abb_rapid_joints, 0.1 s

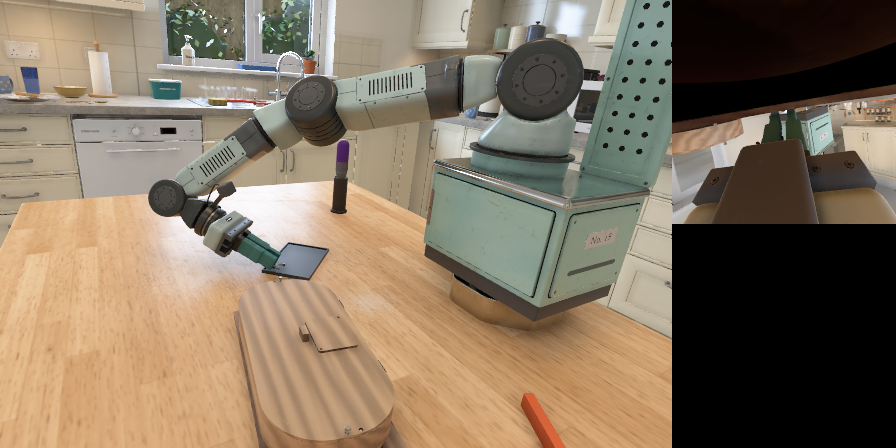R joints 49 98 38 41 -29 113 20, 348 -267 24, -68 60 -43, -66 -75 0, 10. Camera 606 414 370, -47 -81 -35, -87 48 7
MoveAbsJ [49.4,98.0,38.4,40.8,-28.7,113.1,19.5], vmax, fine, tool0;
g_MoveTo 10.5;

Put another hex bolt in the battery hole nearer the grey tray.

MoveAbsJ [49.3,98.3,38.3,40.3,-28.8,113.1,19.2], vmax, fine, tool0;
